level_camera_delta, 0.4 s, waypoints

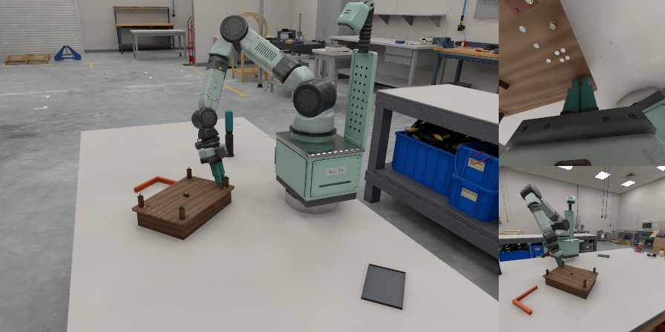R -100 572 1287, 24 95 -20, 64 0 76, 6. Camera 659, 0 37 93, 100 -1 0

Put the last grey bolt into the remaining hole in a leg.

R500504500500500500494
